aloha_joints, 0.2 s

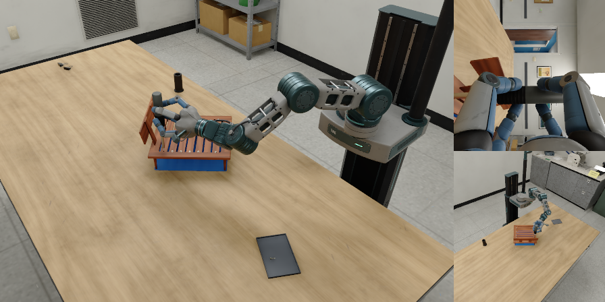R joints -35 56 68 68 61 -27 84, 676 -381 1004, 30 -95 1, -68 -21 70, 41, tips 0 -31 156, 32 0 156, 0 30 156, -30 0 156. Torso joints 579. Base. Camera 1289 658 1746, -52 -60 -61, -75 66 0
[-0.607, 0.980, 1.188, 1.182, 1.063, -0.479, 1.469, 0.26, 0.000, -0.031, 0.156, 0.032, 0.000, 0.156, 0.000, 0.030, 0.156, -0.030, 0.000, 0.156, 0.579, 0.000, 0.000, 0.000]

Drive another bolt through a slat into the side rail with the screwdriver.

[-0.606, 0.981, 1.194, 1.180, 1.064, -0.483, 1.474, 0.16, -0.002, -0.004, 0.142, 0.006, -0.012, 0.144, -0.012, 0.003, 0.142, 0.009, -0.010, 0.131, 0.579, 0.000, 0.000, 0.000]
